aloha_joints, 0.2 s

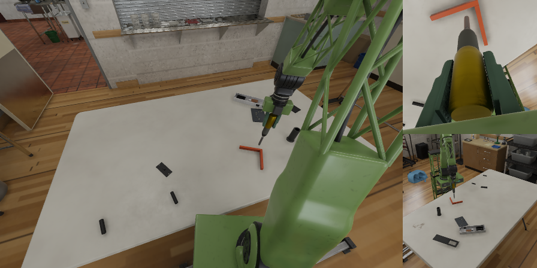R joints 13 19 131 0 38 -1, 549 -109 226, -14 4 -99, -22 -98 -1, 34. Torso joints 587. Base. Head 2 48. Camera 19 197 746, 67 2 -74, 3 -100 0
[0.221, 0.332, 2.293, 0.007, 0.668, -0.013, 0.33, 0.587, 0.000, 0.000, 0.000, 0.034, 0.836]

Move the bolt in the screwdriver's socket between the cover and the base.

[0.183, 0.371, 2.217, 0.056, 0.692, 0.018, 0.00, 0.587, 0.000, 0.000, 0.000, 0.034, 0.836]
